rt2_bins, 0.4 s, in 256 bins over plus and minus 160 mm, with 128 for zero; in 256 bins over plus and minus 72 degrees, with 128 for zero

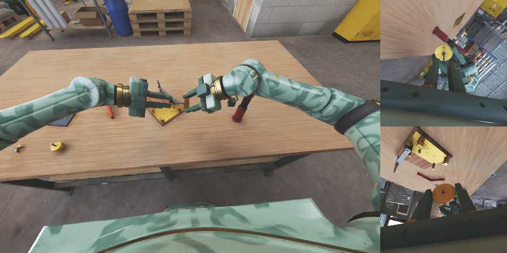R 494 -25 165, 24 73 -64, -94 0 -34, 44. L 486 42 190, 14 -91 -39, 43 -30 85, 18. Base. Camera 173 -6 511, 54 -5 -84, -9 -100 0

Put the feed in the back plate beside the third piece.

0 128 128 128 128 128 128 177 130 114 122 128 128 128 214 128 128 128
